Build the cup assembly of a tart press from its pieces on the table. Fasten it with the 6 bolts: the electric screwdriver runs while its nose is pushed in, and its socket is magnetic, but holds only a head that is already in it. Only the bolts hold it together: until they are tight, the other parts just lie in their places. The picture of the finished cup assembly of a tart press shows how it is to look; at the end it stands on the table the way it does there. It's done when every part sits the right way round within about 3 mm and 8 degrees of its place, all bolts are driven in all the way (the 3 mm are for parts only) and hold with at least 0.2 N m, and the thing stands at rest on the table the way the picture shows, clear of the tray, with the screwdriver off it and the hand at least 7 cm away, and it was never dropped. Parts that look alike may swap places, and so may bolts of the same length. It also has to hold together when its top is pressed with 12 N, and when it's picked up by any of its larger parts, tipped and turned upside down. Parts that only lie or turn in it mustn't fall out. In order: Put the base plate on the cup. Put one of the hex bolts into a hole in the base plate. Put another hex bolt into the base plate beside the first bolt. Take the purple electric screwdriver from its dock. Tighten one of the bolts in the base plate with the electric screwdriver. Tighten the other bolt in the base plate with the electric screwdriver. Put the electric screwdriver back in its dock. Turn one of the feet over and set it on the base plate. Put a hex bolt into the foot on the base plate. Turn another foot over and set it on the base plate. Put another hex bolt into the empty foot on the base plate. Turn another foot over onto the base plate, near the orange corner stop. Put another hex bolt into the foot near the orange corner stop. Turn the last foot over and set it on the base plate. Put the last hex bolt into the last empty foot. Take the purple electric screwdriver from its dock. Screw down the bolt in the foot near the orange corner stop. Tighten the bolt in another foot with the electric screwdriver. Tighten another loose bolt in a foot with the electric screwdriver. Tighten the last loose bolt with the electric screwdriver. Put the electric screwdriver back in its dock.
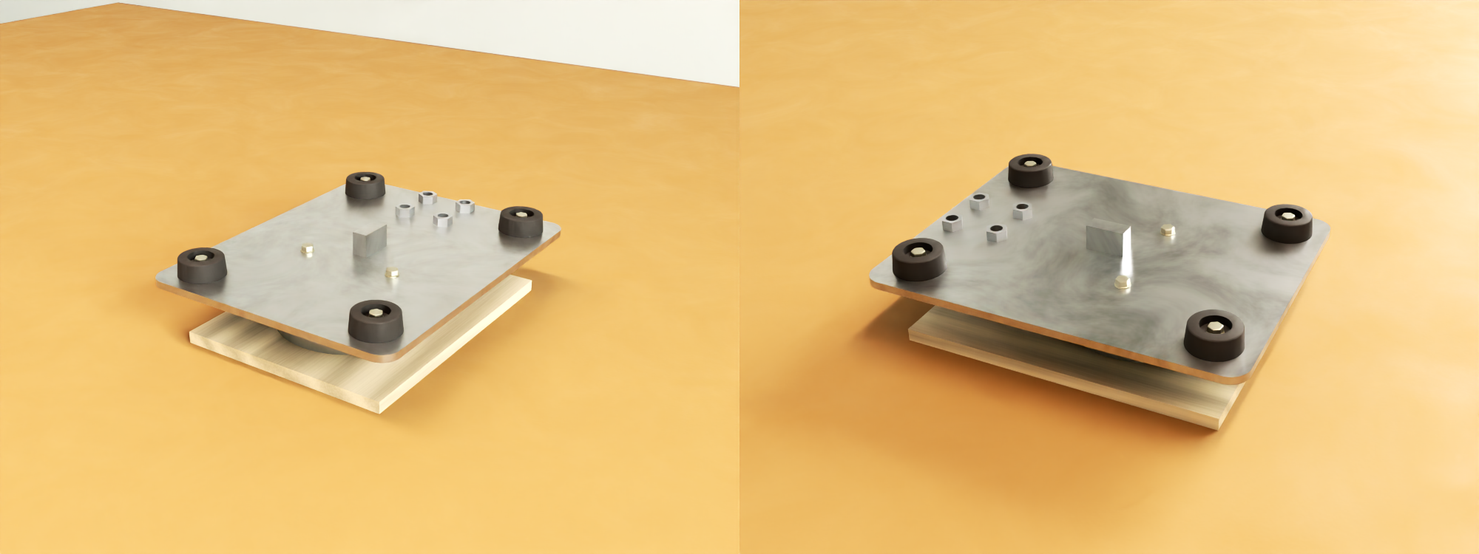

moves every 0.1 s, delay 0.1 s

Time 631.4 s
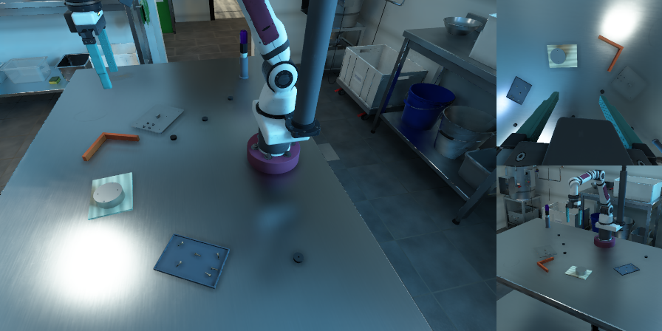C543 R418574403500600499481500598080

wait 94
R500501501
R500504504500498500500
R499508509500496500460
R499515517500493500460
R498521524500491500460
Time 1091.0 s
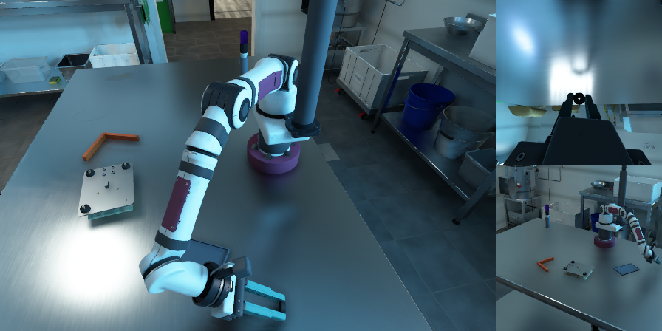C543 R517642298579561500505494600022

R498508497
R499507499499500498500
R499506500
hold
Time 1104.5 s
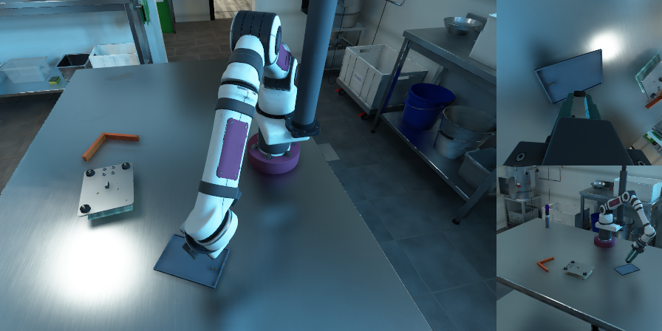C543 R471636331478588541423458549022

R475496519513488491500
R475496519514488491500
R475497519514488492500
R475499519513488492500
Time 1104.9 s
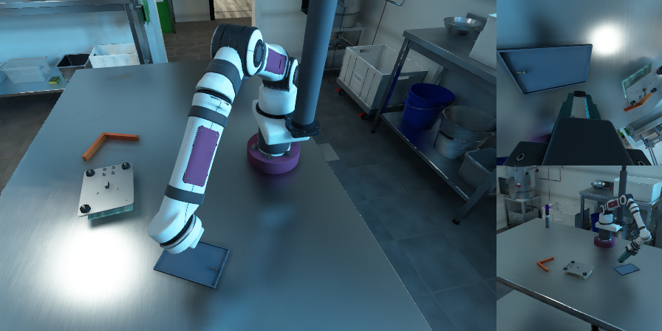C543 R461634339482582554411463527022

R474499518513488491500
R474498517513488491500
R473498518513488491500
R473499518513487492500
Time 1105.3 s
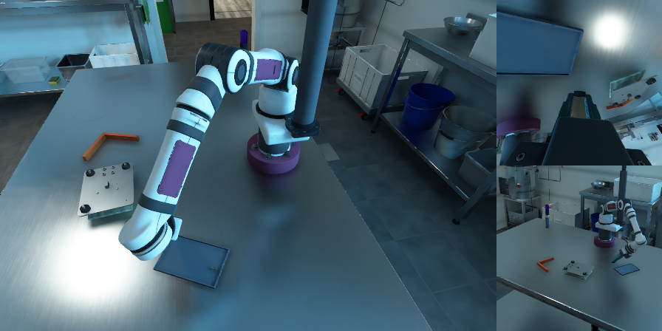C543 R450634346482573566404472505022

R472499518513487491500
R472499518513488491500
R474499517512489492500
R478500515510489493500
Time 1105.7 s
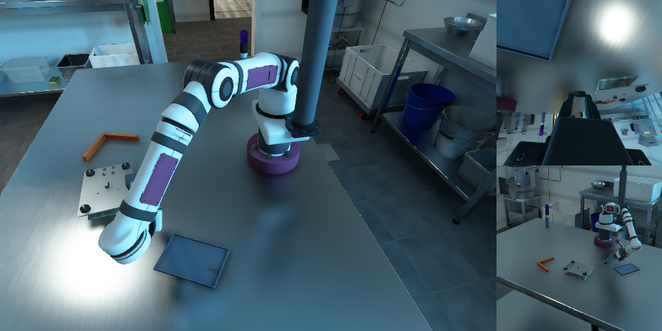C543 R438633354480563575402486485022

R483500512508491495500
R488500508506494497500
R493500504504497498500
hold
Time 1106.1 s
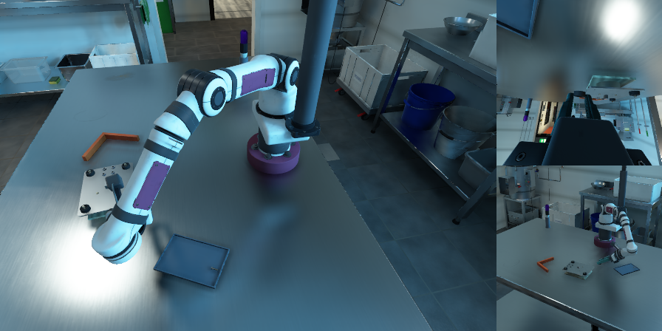C543 R431633359475555580404497472022

hold
R500500500
hold
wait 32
R498500502
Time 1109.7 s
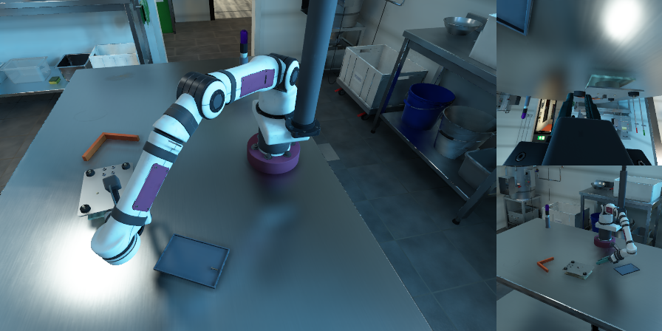C543 R430633359475554580404498471022

R494500503
R490501505
R487502507
R485503508
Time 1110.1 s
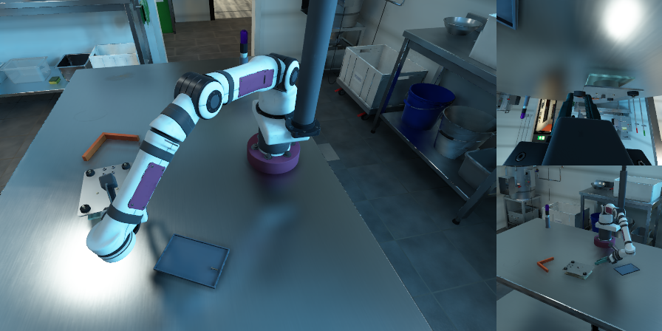C543 R427633361475554580404498472022

R485503509
R486503509
R488504507
R491505504
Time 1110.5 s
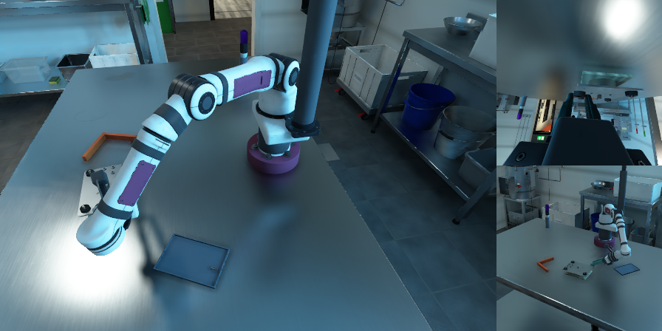C543 R421635365475554580404498472022

R494505502500499500500
R497505501
R499504500
hold
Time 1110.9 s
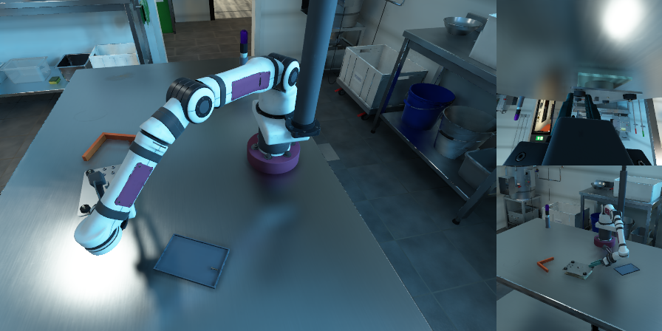C543 R419637366475554580404498471022

R501501500
hold
hold
R500501500
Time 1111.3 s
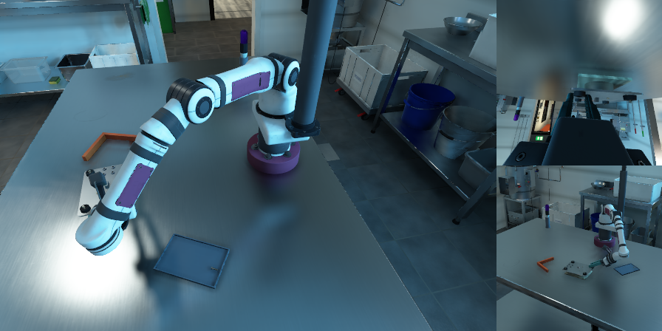C543 R419637366474554580404498471022

hold
hold
hold
R500501500499500500514
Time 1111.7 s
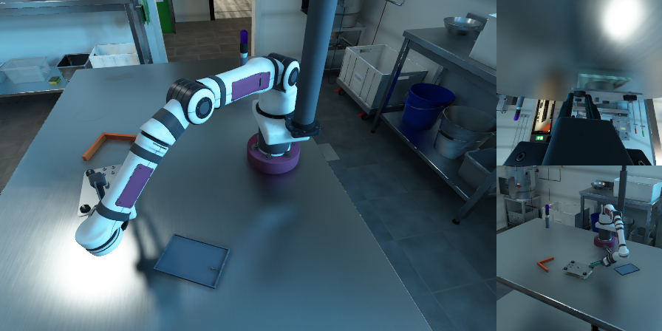C543 R419637366474554580404498471022

R500501500499500500510
hold
hold
R500499499
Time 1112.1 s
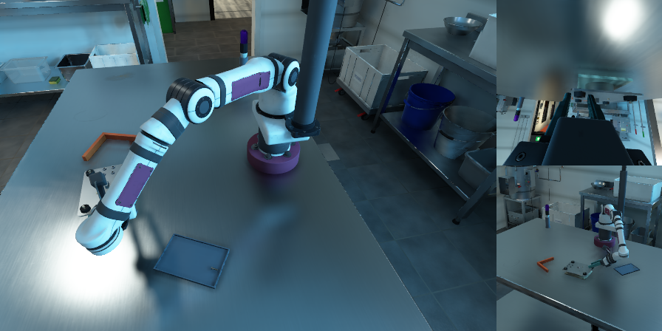C543 R419637366475555580404498471032

R500496498
R501493497
R501489496
R501487495
